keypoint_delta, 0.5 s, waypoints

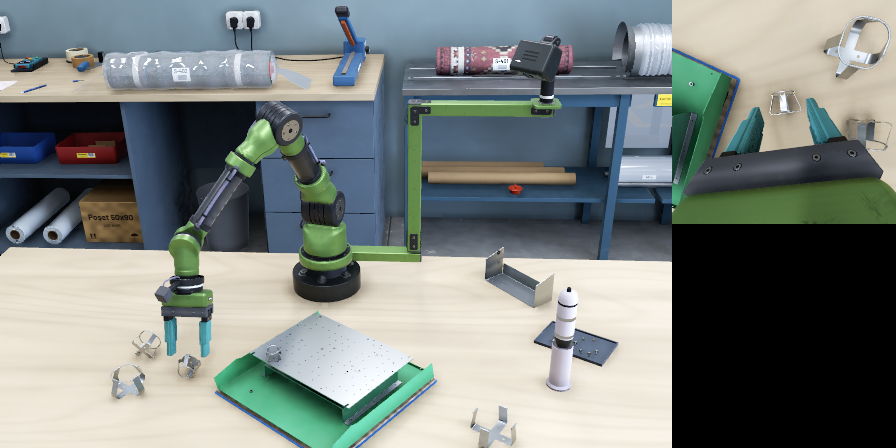R -338 852 1231, -4 94 -33, -99 1 14, 61. Camera 907, -2 42 91, 100 4 0

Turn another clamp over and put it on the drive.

R487493406522503655522501657
